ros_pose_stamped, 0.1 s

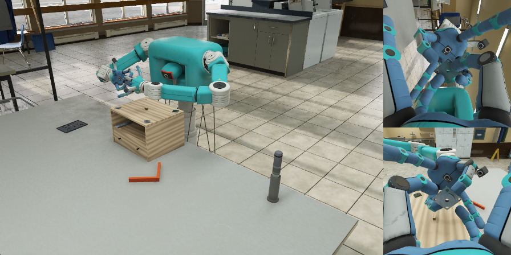R 445 48 1097, 0 100 0, 70 0 -71, 40, tips 0 -26 111, 96 0 108, 0 27 111, -96 0 108. L 445 43 1096, 0 -100 -1, 71 0 71, 18, tips 0 17 111, 87 0 116, 0 -15 111, -87 0 116. Base. Camera 1349 1373 1588, -64 -63 -43, -70 71 0
right_pose: {position: {x: 0.4446, y: 0.0484, z: 1.0965}, orientation: {x: -0.654, y: -0.267, z: -0.268, w: 0.655}}
right_gripper: {position: 0.0396}
right_thumb: {thumb_x: 0.0000, thumb_y: -0.0262, thumb_z: 0.1107}
right_index: {index_x: 0.0959, index_y: 0.0000, index_z: 0.1084}
right_middle: {middle_x: 0.0000, middle_y: 0.0267, middle_z: 0.1109}
right_ring: {ring_x: -0.0965, ring_y: 0.0000, ring_z: 0.1083}
left_pose: {position: {x: 0.4446, y: 0.0426, z: 1.0956}, orientation: {x: 0.655, y: 0.272, z: -0.270, w: 0.651}}
left_gripper: {position: 0.0185}
left_thumb: {thumb_x: 0.0000, thumb_y: 0.0165, thumb_z: 0.1111}
left_index: {index_x: 0.0867, index_y: 0.0000, index_z: 0.1160}
left_middle: {middle_x: 0.0000, middle_y: -0.0153, middle_z: 0.1112}
left_ring: {ring_x: -0.0866, ring_y: 0.0000, ring_z: 0.1157}
base: {forward: 0.0000, left: 0.0000, turn_left: 0.000}

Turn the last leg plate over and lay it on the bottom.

right_gripper: {position: 0.0370}
right_thumb: {thumb_x: 0.0000, thumb_y: -0.0237, thumb_z: 0.1107}
right_index: {index_x: 0.0960, index_y: 0.0000, index_z: 0.1083}
right_middle: {middle_x: 0.0000, middle_y: 0.0242, middle_z: 0.1109}
right_ring: {ring_x: -0.0968, ring_y: 0.0000, ring_z: 0.1083}
left_gripper: {position: 0.0038}
left_thumb: {thumb_x: 0.0000, thumb_y: 0.0141, thumb_z: 0.1097}
left_index: {index_x: 0.0857, index_y: 0.0000, index_z: 0.1159}
left_middle: {middle_x: 0.0000, middle_y: -0.0114, middle_z: 0.1087}
left_ring: {ring_x: -0.0861, ring_y: 0.0000, ring_z: 0.1162}
base: {forward: -0.0001, left: 0.0000, turn_left: 0.000}
